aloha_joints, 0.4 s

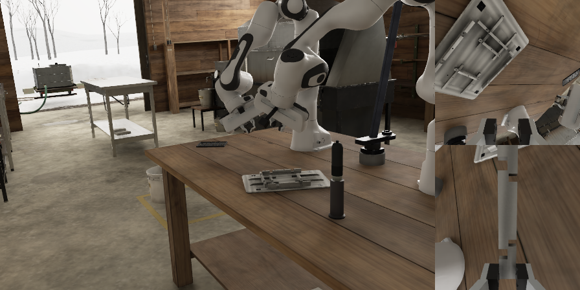R joints -59 -5 35 160 40 61 60, 337 -397 130, -16 66 -73, 85 -28 -44, 16. L joints 20 4 15 134 45 40 20, 472 15 227, -12 -49 -86, 38 -82 42, 22. Camera 1281 1202 523, -42 -87 -24, -89 45 -6
[0.354, 0.067, 0.253, 2.336, 0.794, 0.692, 0.356, 0.27, -1.036, -0.081, 0.608, 2.790, 0.705, 1.070, 1.041, 0.20]

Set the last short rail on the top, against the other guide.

[0.354, 0.067, 0.253, 2.337, 0.795, 0.692, 0.355, 0.27, -0.992, -0.116, 0.796, 2.790, 0.970, 1.140, 1.290, 0.00]
